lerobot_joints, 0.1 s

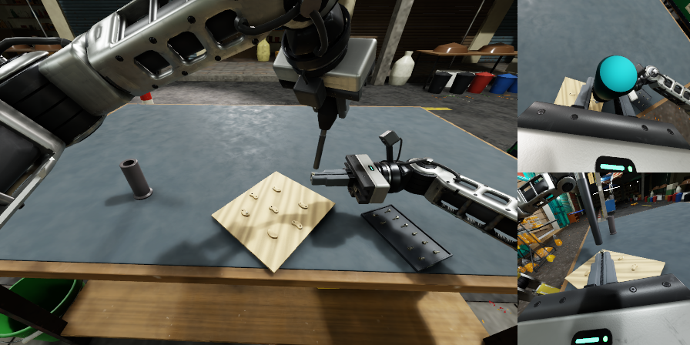R joints 53 54 -60 91 -25 57 -89, 461 -105 109, 0 100 -7, 100 0 0, 2. L joints 101 9 -69 98 -113 84 -127, 466 -101 262, 58 -41 -71, -57 -82 0, 35. Torso joints 248. Base. Camera 127 4 375, 79 4 -61, 5 -100 0
{"right_j1.pos": 53.2, "right_j2.pos": 53.5, "right_j3.pos": -60.5, "right_j4.pos": 91.5, "right_j5.pos": -24.8, "right_j6.pos": 57.4, "right_j7.pos": -88.7, "right_grip.pos": 2, "left_j1.pos": 100.7, "left_j2.pos": 9.4, "left_j3.pos": -69.1, "left_j4.pos": 97.9, "left_j5.pos": -112.6, "left_j6.pos": 84.0, "left_j7.pos": -126.9, "left_grip.pos": 32, "t1.pos": 247.8, "forward.pos": 0.0, "left.pos": 0.0, "turn_left.pos": 0.0}

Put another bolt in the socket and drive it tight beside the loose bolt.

{"right_j1.pos": 53.2, "right_j2.pos": 53.6, "right_j3.pos": -60.5, "right_j4.pos": 91.6, "right_j5.pos": -24.8, "right_j6.pos": 57.4, "right_j7.pos": -88.8, "right_grip.pos": 3, "left_j1.pos": 99.8, "left_j2.pos": 10.2, "left_j3.pos": -69.8, "left_j4.pos": 99.2, "left_j5.pos": -113.5, "left_j6.pos": 83.4, "left_j7.pos": -126.3, "left_grip.pos": 0, "t1.pos": 247.9, "forward.pos": -0.1, "left.pos": 0.0, "turn_left.pos": 0.0}
